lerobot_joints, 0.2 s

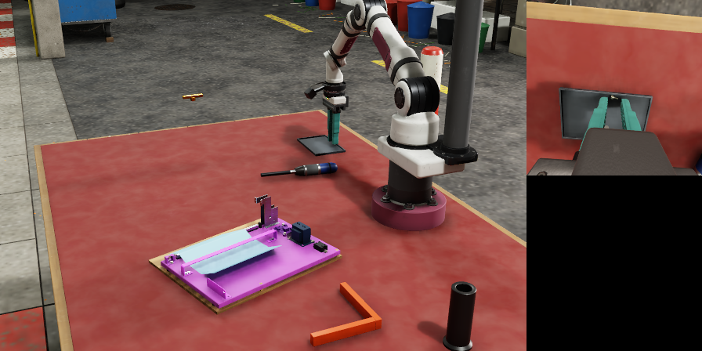R joints 94 56 77 -15 56 72, -40 -491 784, 0 0 -100, 1 100 0, 20. Camera 795 1218 1456, -31 -87 -38, -94 34 -2
{"j1.pos": 94.4, "j2.pos": 55.8, "j3.pos": 76.7, "j4.pos": -15.3, "j5.pos": 55.9, "j6.pos": 71.7, "grip.pos": 25}

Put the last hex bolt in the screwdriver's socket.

{"j1.pos": 94.5, "j2.pos": 56.1, "j3.pos": 76.7, "j4.pos": -15.2, "j5.pos": 55.5, "j6.pos": 71.8, "grip.pos": 25}
